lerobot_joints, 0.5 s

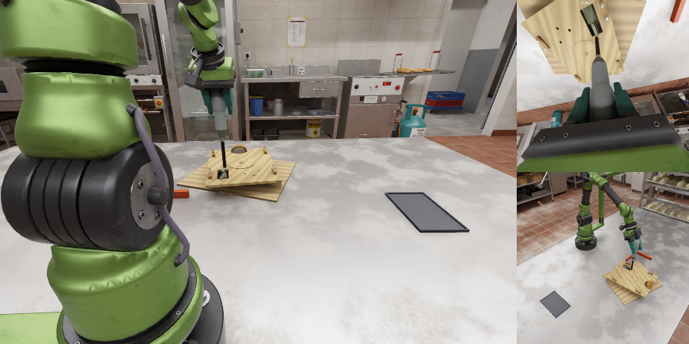R joints 9 8 5 110 -14 38 -6, 459 -44 202, 47 -6 -88, 11 99 -1, 40. Camera -174 -122 314, 90 -2 -43, -3 -100 -1
{"j1.pos": 9.2, "j2.pos": 8.4, "j3.pos": 4.7, "j4.pos": 110.3, "j5.pos": -13.5, "j6.pos": 38.4, "j7.pos": -6.0, "grip.pos": 42}

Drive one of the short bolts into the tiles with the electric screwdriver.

{"j1.pos": 9.0, "j2.pos": 8.9, "j3.pos": 4.7, "j4.pos": 110.7, "j5.pos": -13.7, "j6.pos": 37.7, "j7.pos": -5.4, "grip.pos": 21}
